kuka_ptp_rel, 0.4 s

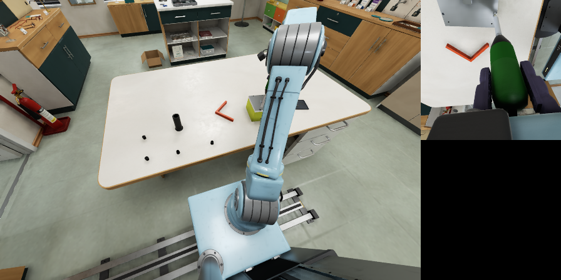R joints 24 32 -19 73 -15 102 9, 520 -294 1039, -1 18 -98, -100 -9 -1, 36. Torso joints 430. Base. Camera 9 163 1407, 55 -17 -82, -30 -95 0

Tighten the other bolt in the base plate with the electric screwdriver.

PTP_REL {A1 3.30, A2 2.03, A3 0.10, A4 -4.06, A5 -1.41, A6 3.21, A7 -3.77}
GRIP(26.7)
